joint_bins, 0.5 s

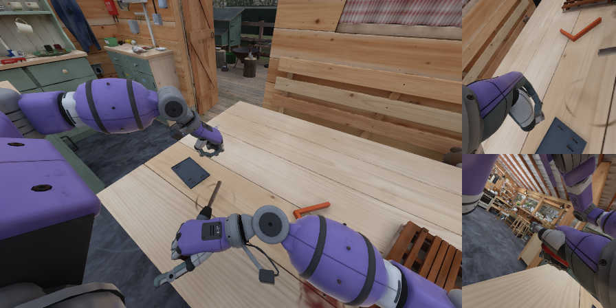R joints 85 12 -93 108 -65 39 115, 177 199 92, -40 43 -81, -52 62 59, 0, tips 67 94 79, 21 35 72, 5 35 71, -11 33 66. L joints 84 87 -63 117 84 -54 -7, 441 336 120, -7 14 -99, -80 58 14, 0, tips 18 -41 105, 19 -53 107, 7 -45 63, -10 -43 56. Torso joints 379. Base. Head 36 44. Camera 169 48 502, 59 42 -69, 58 -81 0

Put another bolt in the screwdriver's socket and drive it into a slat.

127 128 128 127 128 128 127 0 128 128 128 128 128 128 128 128 128 128 128 128 158 79 130 103 165 62 64 0 128 128 128 128 129 127 128 128 128 128 128 128 130 128 128 128 128 128
